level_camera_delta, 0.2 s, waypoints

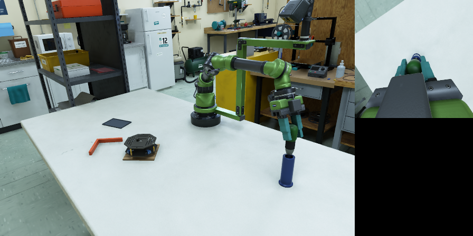R 353 395 748, 14 92 -37, -94 0 -35, 36. Camera 590, -2 38 92, 100 6 0

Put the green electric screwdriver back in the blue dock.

R500516498501500500465
